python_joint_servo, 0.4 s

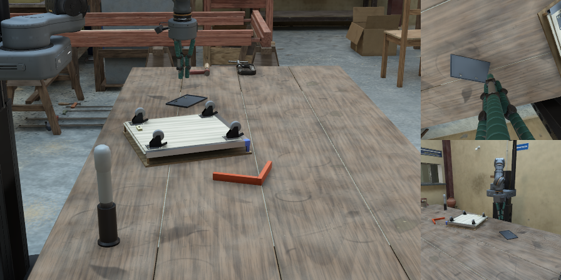R joints -51 17 48 91 -6 46 -8, 501 379 127, -1 7 -100, 43 -90 -7, 14. Torso joints 790. Base. Camera 611 -1843 649, -1 94 -33, 100 0 -1
arm.servo_j([-0.898, 0.300, 0.838, 1.581, -0.110, 0.799, -0.136])
arm.gripper.move(0.014)
torso.move(0.790)
base.move(0.000, 0.000, 0.000)

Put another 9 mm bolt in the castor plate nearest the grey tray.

arm.servo_j([-0.872, 0.125, 0.961, 1.327, -0.243, 0.961, -0.438])
